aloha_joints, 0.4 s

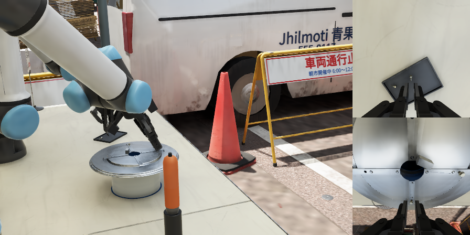R joints 37 17 113 151 106 34, 500 -3 134, 43 -1 -90, 1 100 -1, 15. L joints -26 1 139 140 90 -104, 441 460 45, 1 0 -100, 98 22 1, 10. Camera 213 -1107 557, 29 91 -30, 95 -32 -4
[-0.460, 0.022, 2.429, 2.451, 1.567, -1.807, 0.12, 0.644, 0.305, 1.970, 2.638, 1.843, 0.601, 0.18]

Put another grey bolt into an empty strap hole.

[-0.461, 0.021, 2.429, 2.451, 1.566, -1.808, 0.12, 0.643, 0.281, 1.954, 2.598, 1.842, 0.601, 0.18]
